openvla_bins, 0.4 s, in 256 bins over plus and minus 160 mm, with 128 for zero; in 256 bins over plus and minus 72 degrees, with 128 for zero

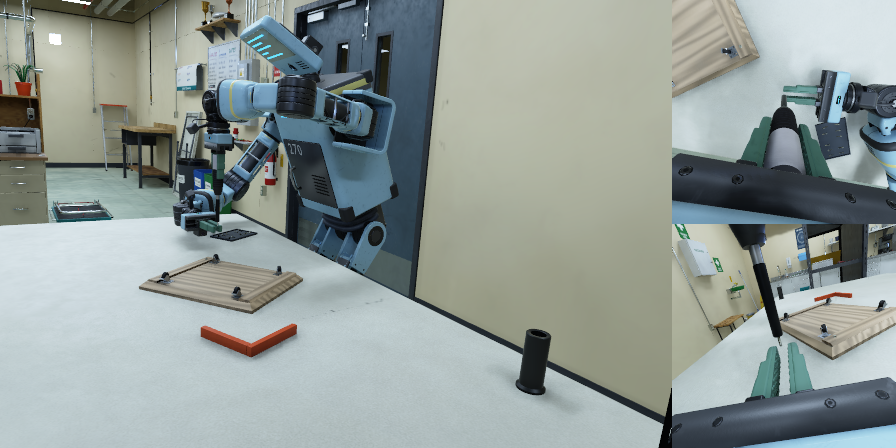R -370 14 1500, 68 23 -70, -73 9 -68, 12. L -353 -149 1461, -5 98 20, -54 -20 82, 31. Base. Camera 419, 6 -98 -20

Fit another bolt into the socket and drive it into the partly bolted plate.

128 128 128 128 128 128 27 129 119 126 128 128 128 1 128 128 128
